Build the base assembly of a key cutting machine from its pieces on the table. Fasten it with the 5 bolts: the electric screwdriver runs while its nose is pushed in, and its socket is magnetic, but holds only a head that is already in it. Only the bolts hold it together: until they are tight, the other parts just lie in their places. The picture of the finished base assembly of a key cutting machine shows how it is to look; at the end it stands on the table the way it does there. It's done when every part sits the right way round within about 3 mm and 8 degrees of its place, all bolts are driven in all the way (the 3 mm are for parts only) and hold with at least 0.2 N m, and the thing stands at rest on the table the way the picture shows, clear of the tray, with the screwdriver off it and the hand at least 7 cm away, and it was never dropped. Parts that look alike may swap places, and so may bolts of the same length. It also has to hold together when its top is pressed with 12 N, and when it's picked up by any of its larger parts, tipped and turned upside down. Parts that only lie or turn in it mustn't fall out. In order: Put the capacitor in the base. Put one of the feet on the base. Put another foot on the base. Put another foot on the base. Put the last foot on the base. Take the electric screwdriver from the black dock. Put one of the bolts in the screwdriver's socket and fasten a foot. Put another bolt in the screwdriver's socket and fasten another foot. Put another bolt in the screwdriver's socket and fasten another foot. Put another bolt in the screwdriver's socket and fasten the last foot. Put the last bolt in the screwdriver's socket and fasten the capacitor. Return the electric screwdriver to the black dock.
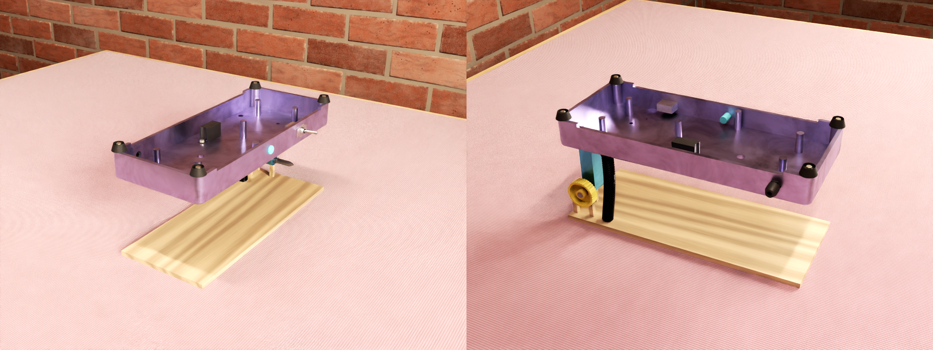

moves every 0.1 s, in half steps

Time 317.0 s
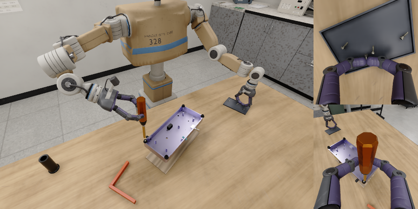C543 R487597349586551498499497400022t500481645i500519646e412562404 L639677441492600497450499586000t500509628i500494627e597609495

L499496504i500495504
hold
hold
Li500499500
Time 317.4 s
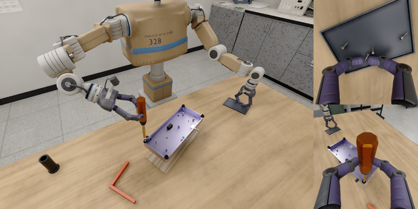C543 R487597349586551498499497400022t500481645i500519646e412562404 L639677441492600497450499586003t500510630i500490631e597609495

Lt500501500
hold
hold
L499498504
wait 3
L499500504t500500501
Lt500498501i500502501
L499498504t500496501i500504501
Li500505500
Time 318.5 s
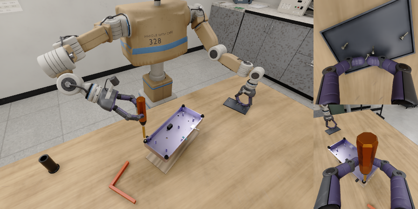C543 R487597350586551498499497400022t500481645i500519646e412562404 L639677441492600497450499586001t500509630i500491631e597609495

Lt500496500i500505500
Lt500499499i500502499
Lt500498498i500505497
L498498506t500496497i500508495
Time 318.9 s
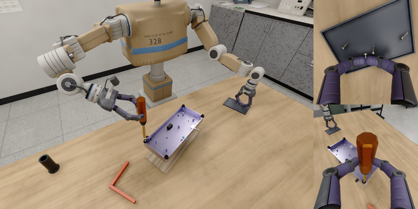C543 R487597349586551498499497400022t500481645i500519646e412562404 L639677441492600497450499586000t500507630i500494631e597609495

hold
Lt500495497
hold
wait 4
L501496504
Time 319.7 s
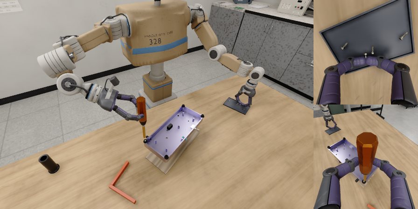C543 R487597349586551498499497400022t500481645i500519646e412562404 L639677441492600497450499586000t500507630i500494631e597609495

L501494504499498502500
L501490504
L499488504
L499486504
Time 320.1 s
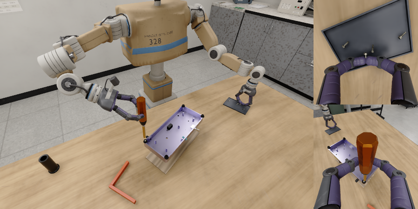C543 R487597349586551498499497400022t500481645i500519646e412562404 L639675441492600497449498586000t500507630i500494631e597609495

L499488504
L499492504
hold
hold
hold
hold
hold
hold
hold
hold
hold
hold
hold
Li500508495
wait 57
Lt500496498
hold
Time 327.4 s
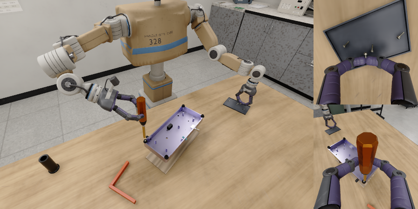C543 R487597349586551498499497400022t500481645i500519646e412562404 L639674441492600497449498586000t500507630i500494631e597609495

hold
hold
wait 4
Le513494504
hold
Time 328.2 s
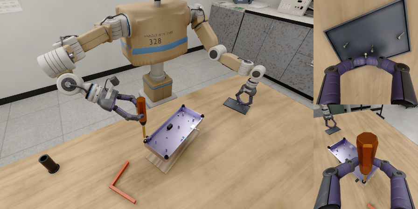C543 R487597349586551498499497400022t500481645i500519646e412562404 L639674441492600497449498586000t500507630i500494631e597609496

L501496504500500500500e523488505
Le528482503
Le531476502
Le530470499
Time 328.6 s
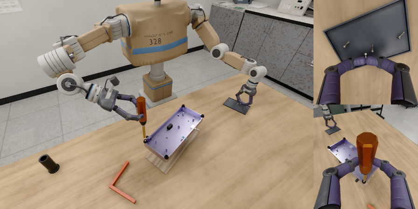C543 R487597349586551498499497400022t500481645i500519646e412562404 L639674441492600498449498586000t500507630i500494631e601607497

L499496504e533464496
Le535456495
Le535452490
Le530446486
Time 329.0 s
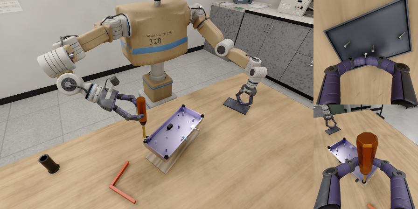C543 R487597349586551498499497400022t500481645i500519646e412562404 L639674441492600498449498586000t500507630i500494631e608600497

L498496506e525442481
Le517438474
Le508436469
L496490505e502450475
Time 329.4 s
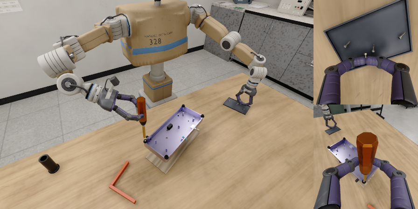C543 R487597349586551498499497400022t500481645i500519646e412563404 L639675441492600498449498586000t500507630i500494630e611588492

L493484508500498500500
L487476508498492499500
L477466512494482500500
L464464520494478504500e517516526
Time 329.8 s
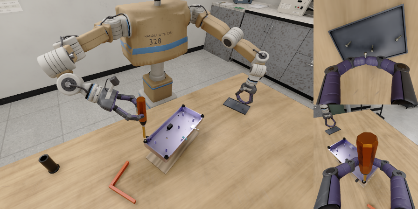C543 R487597349586551498499497400022t500481645i500519646e412562404 L638670441494600494444501583000t500507630i500494630e612584491

L457470528495478509500t500497498i500507495e531522548
L458474524493480508500t500498499i500505497e542502553
L448480530496480513500e542494553
L438484528491480520500
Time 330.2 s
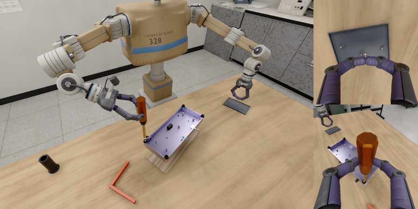C543 R487597350586551498499497400022t500481645i500519646e412562404 L629665445490599490432500573000t500506629i500494630e620587503

L433478520479476525500e532526582
L435472506467474529500e531526598
L441470494457474535500
L450472480450478538500
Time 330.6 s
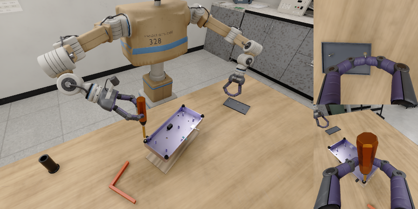C543 R487597350586551498499497400022t500481645i500519646e412563404 L616661446475591468420499560000t500506629i500495630e627592522

L464476467446482537500i500505497
L476480457442486536500
L483482448438486535500
L489484450440486531500
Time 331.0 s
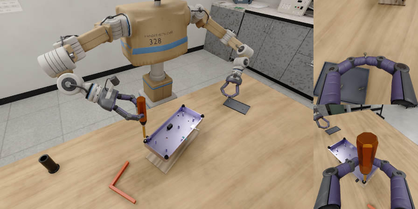C543 R487597350586551498499497400022t500481645i500519646e412562404 L610657437460564435414498551000t500506629i500495630e624601537

L493488456443488528500
L497492465453490521500
L499492477466492514500
L500494487480494508500
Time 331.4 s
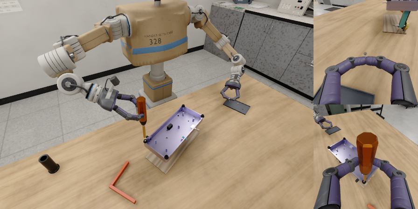C543 R487597350586551498499497400022t500481645i500519646e412562404 L609655430456534417411499546000t500506629i500495630e618610538

hold
L499496502496498501500
hold
hold
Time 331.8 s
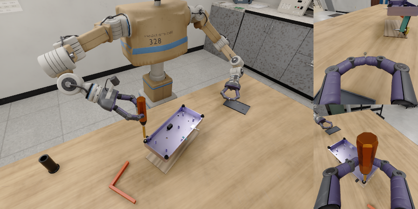C543 R487597350586551498499497400022t500481645i500519646e412562404 L609654429457530415411499545000t500506629i500495630e616612539

hold
hold
R501486504e516494495 L502488501e497494491
R501468504e526482492 L502472501e488486486
R500456506e530466491 L499458502e480478483
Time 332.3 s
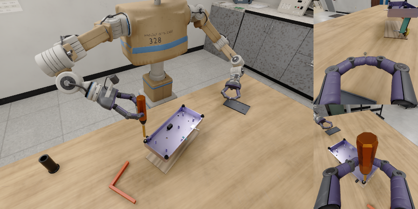C543 R487595349586550498499497400022t500481645i500519646e414561403 L609652429457529415410499544000t500506629i500495630e615610538

R500454506 L497456503e478474482
R500462506 L499462504e482478484
R502478507e516480495 L499478504e487492483
hold
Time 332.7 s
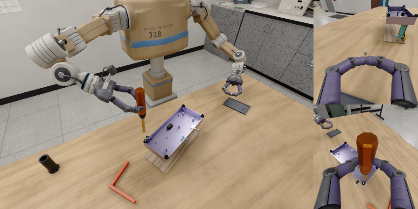C543 R487588349586550498499497400022t500481645i500519646e416554402 L609645429457529415410499545000t500506629i500495630e611607536

hold
hold
R500494506
hold
hold
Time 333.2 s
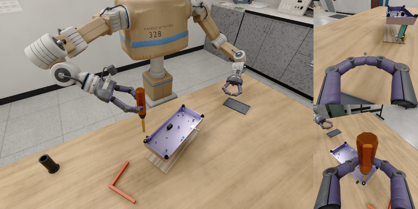C543 R487588349586551498499497400022t500481645i500519646e417554402 L609645429457530415410499545000t500506629i500495630e611607536

B500501500
Rt500528486 B500508500
L501498503 B500517500
B500520500
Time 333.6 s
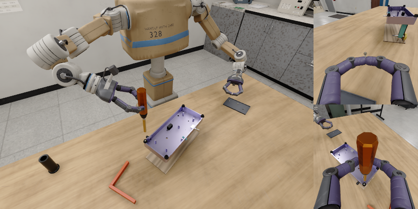C543 R489588351586550498499497400022t500481645i500519646e420554404 L611645430457530415410499545000t500506629i500495630e614607538

hold
hold
hold
hold
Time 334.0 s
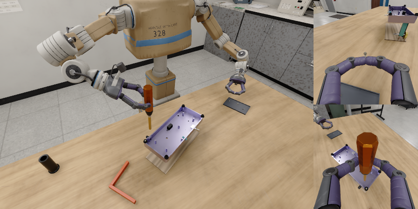C543 R493588352586551498499497400022t500481645i500519646e422554405 L614645432457530415411499545000t500506629i500495630e616607539

hold
hold
hold
hold
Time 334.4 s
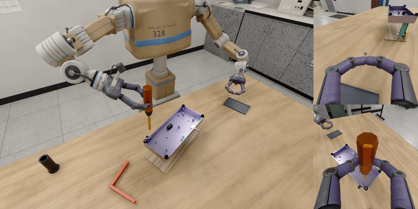C543 R493588353586551498499497400022t500481645i500519646e422554405 L614645432457529415410499545000t500506629i500495630e616607539

hold
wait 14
Li500505496
hold
hold
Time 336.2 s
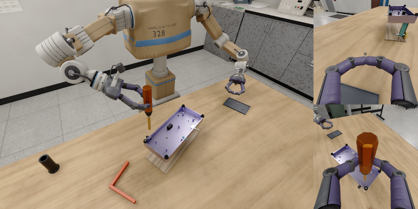C543 R493588352586551498499497400022t500481645i500519646e422554405 L614645432457530415410499545000t500506629i500495630e616607539

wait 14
R505498510 L493498502
R513498517 L483498501
R523500526503498499500 L464498501496498501500
R534502536505496497500 L444498499493496502500
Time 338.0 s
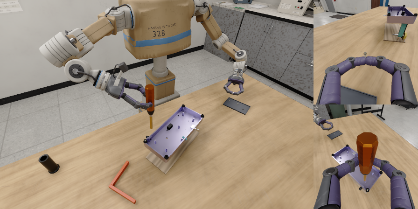C543 R495588355586551499500498400022t500481645i500519646e421558406 L611645432458529414410499544000t500506629i500495630e614609540

R544504546506494496500 L425500497489494503500
R554506553506494496500 L411502494484492503500
R559506557506494496500 L405504495473488506500
R563508560506494496500e504536506 L405506495461482509500
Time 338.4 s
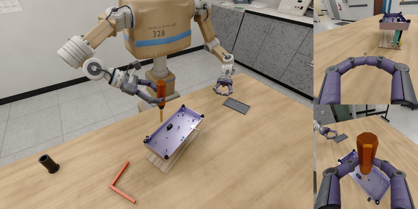C543 R506590364587549504504502400022t500481645i500519646e420566407 L594646430462518409408502539000t500506629i500495630e601618545

R564508561508494496500 L411506496455478509500t500497499
R564508563508494496500 L421506498455478509500i500504498
R566508563508492494500 L439504499461480509500
R566508561506492494500 L460502500475486507500
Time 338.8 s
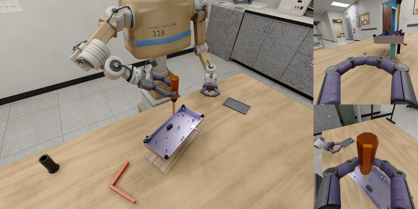C543 R519592377588546511508507401022t500481645i500519646e423573408 L578647430475487404403505524000t500506630i500495630e582624545

R568508564506494496500 L479500500486492504500i500505497
R569508566506494496500 L491500501
R566508563505494497500 L499498504498500499500
R568508564505496497500
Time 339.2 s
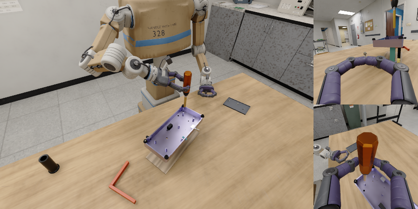C543 R534595389589543516513511401022t500481645i500519646e430580409 L575647430479481404402505520000t500506630i500495631e578625544

R566508563
R567508566503498499500
R567506566 L499496502
R569508566501498498500
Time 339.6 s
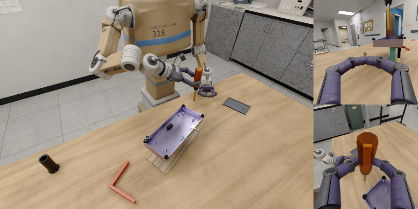C543 R548597402589542518514513402022t500481645i500519646e439586410 L575647430479481404402505521000t500506630i500495631e578625544

R572510570501498498500
R573512572503498499500
R572510570503498499500
R569510566
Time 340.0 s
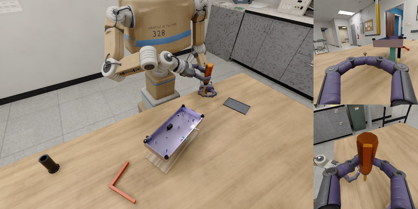C543 R563600416589541520516514402022t500481645i500519646e451592413 L575647430479481404402505521000t500506630i500495631e578625544

R557514556501498498500e548514515
R541518543
R523518526
R511514512
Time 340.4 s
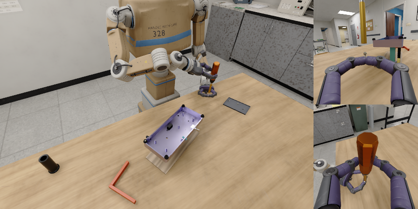C543 R573604425589540522517514403022t500481645i500519646e458595416 L575647430479481404402505521000t500506630i500495631e578625544

R503508505
hold
hold
hold
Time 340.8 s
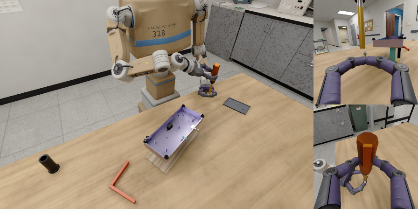C543 R574606425589540521517514403022t500481645i500519646e459595417 L575647430479481404402505521000t500506630i500495631e578625544

hold
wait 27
L501496503499500502500
L503496503
L503494503
